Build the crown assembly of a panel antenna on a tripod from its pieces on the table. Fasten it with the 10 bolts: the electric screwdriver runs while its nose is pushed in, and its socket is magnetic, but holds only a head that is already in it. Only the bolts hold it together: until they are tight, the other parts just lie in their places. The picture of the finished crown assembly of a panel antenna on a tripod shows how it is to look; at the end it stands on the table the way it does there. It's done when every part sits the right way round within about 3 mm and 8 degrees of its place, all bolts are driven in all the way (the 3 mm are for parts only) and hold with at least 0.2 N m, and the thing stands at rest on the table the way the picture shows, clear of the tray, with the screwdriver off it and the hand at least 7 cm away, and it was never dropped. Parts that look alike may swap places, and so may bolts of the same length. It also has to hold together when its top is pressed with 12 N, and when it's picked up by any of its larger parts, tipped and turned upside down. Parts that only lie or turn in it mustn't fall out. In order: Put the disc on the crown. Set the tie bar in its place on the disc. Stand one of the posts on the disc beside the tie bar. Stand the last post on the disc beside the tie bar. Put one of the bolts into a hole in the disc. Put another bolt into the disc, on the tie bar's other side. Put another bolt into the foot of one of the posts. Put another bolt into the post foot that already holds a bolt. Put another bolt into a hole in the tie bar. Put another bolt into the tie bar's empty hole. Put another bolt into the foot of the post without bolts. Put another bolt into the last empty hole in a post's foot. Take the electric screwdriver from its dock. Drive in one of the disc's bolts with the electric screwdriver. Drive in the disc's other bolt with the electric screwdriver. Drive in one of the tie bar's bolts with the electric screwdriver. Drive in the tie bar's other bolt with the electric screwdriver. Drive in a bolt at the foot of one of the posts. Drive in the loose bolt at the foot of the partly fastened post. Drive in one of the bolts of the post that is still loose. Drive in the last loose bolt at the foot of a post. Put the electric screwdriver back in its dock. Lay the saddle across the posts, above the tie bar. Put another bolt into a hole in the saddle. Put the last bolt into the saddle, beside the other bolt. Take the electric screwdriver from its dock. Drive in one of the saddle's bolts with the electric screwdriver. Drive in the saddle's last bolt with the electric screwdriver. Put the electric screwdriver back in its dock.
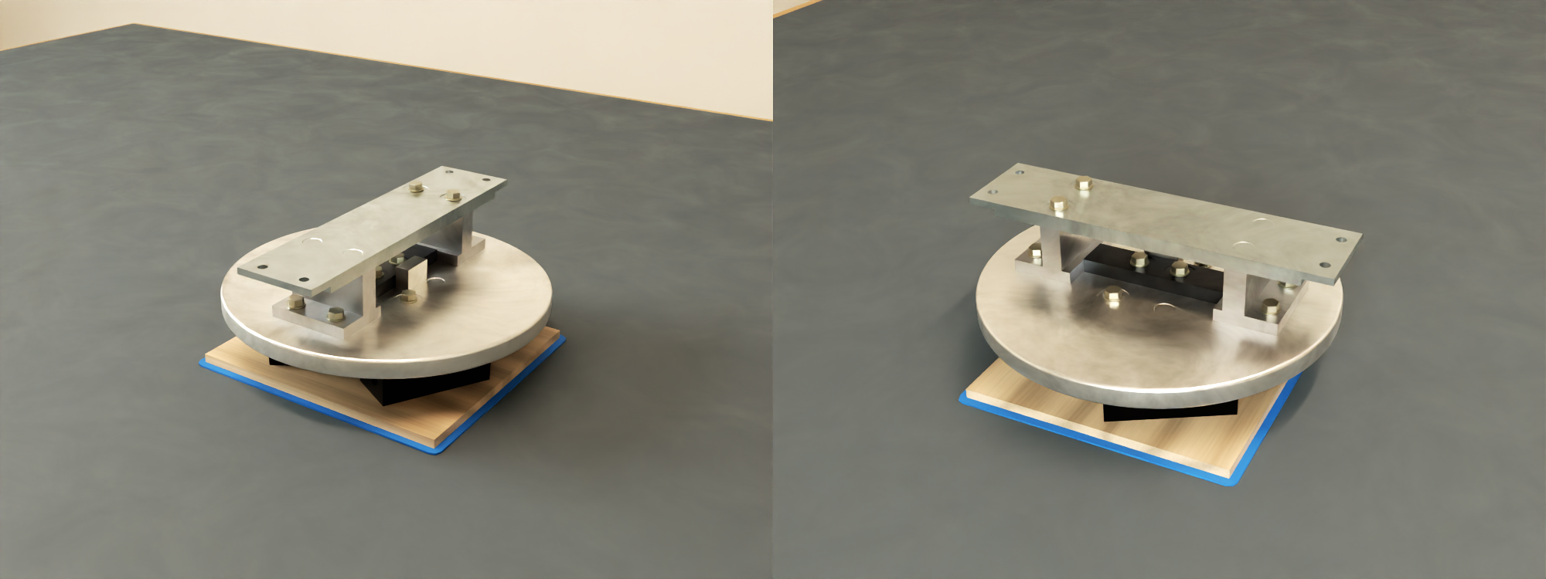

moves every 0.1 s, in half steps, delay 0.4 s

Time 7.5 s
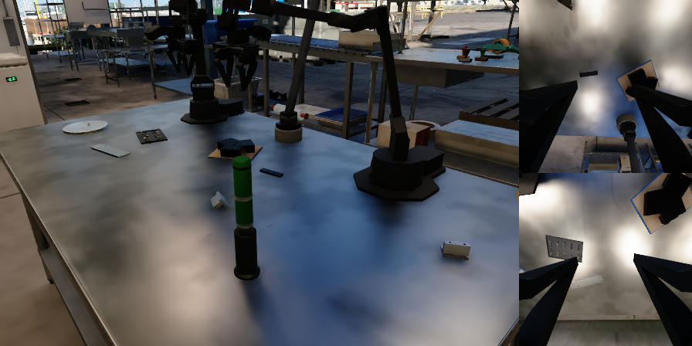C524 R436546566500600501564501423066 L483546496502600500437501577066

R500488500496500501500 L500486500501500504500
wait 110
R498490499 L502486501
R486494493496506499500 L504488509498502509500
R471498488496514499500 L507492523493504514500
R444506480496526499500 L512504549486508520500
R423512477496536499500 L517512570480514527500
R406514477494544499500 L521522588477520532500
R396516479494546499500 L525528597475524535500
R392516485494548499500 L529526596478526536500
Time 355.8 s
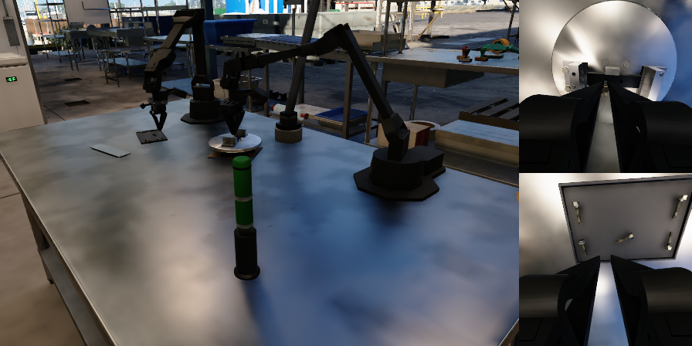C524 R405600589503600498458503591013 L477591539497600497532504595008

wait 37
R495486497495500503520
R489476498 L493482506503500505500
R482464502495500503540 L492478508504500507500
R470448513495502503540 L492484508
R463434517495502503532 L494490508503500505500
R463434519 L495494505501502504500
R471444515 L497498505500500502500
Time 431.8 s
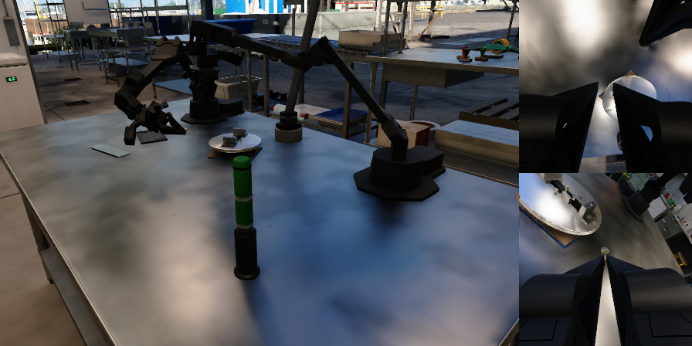C524 R440580518588543480515433427003 L460562511501600496459504591017

R523456482532506470500
R523456484532504470500
R523456486532502472500
R524456488530500472500
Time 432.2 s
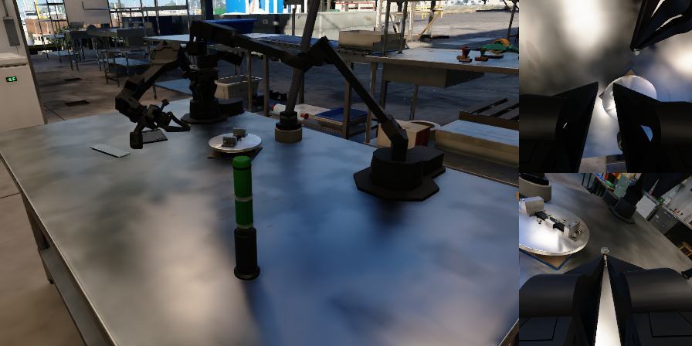C524 R444577515593532481500449414003 L460562511501600496459504591017

R534458488531498474500
R544460487529498475500
R553460489518498481500
R555460491
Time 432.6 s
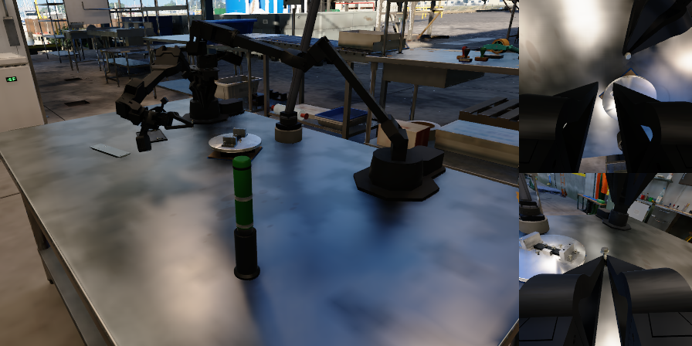C524 R447573513596520483490471405003 L460562511501600496459504591017

R543464492
R525468494495502497500
hold
hold
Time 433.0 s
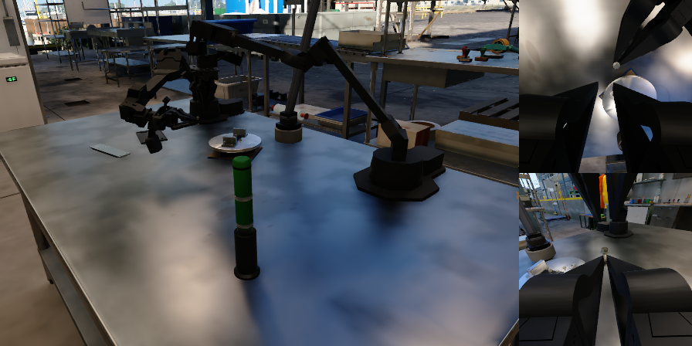C524 R453569511599510486487492401003 L460562511501600496459504591017

R498466500494502499500
hold
hold
hold
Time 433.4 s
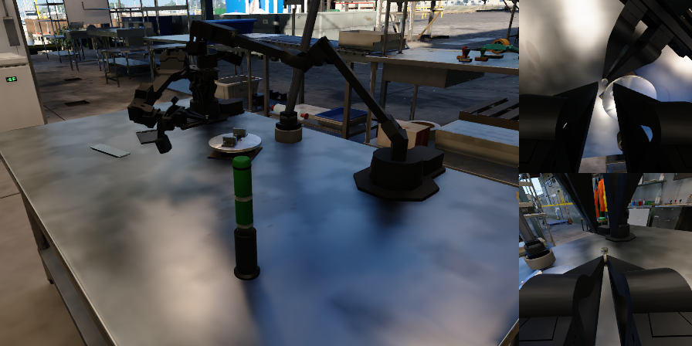C524 R459569510599508487487494401003 L460562511501600496459504591017

hold
hold
hold
hold
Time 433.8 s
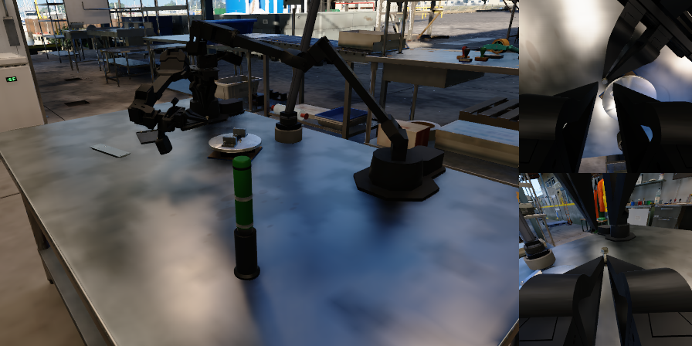C524 R459570510599508487487495401003 L460562511501600496459504591017

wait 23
L500484500
L502480500502500508500
L502482501
L504488501502500510500
L507484503
L507486504505502511500
L505484505
hold
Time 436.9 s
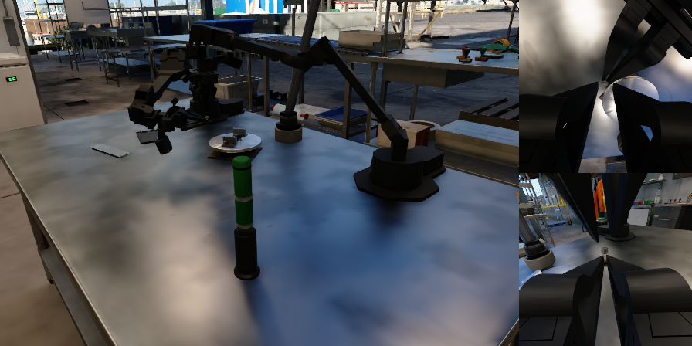C524 R459570510599508487487495401003 L460565511501600496459504591017

hold
hold
hold
hold
